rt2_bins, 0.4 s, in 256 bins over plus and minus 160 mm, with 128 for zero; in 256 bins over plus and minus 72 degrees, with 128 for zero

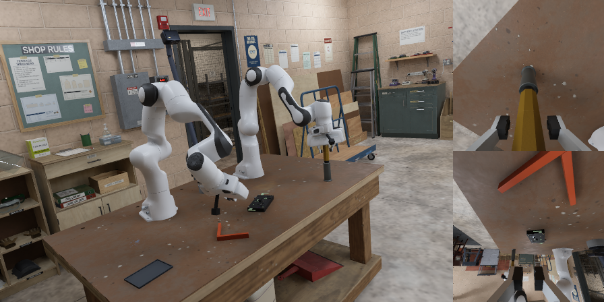R 560 -316 170, -15 64 -75, -98 -22 0, 13. L 550 459 182, 0 0 -100, -62 -78 0, 46. Camera 1510 -1163 643, -73 66 -21, 69 72 -13

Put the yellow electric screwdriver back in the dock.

0 128 128 128 128 128 128 212 128 128 146 128 128 128 109
